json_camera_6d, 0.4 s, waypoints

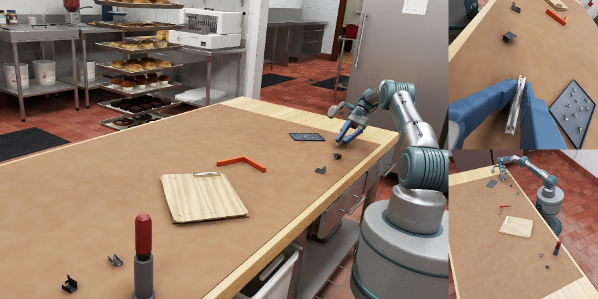R 516 -42 1808, -61 76 -20, -72 -44 54, 12. Base. Camera 609, 7 -93 -36
{"arm": {"position": [0.516, -0.042, 1.808], "rotation": [-0.330, -0.475, -0.816, -0.717, -0.435, 0.544], "gripper": 0.012}, "base": [0.000, 0.000, 0.000]}

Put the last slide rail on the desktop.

{"arm": {"position": [0.518, -0.076, 1.794], "rotation": [-0.330, -0.474, -0.816, -0.718, -0.436, 0.543], "gripper": 0.008}, "base": [0.000, 0.000, 0.000]}
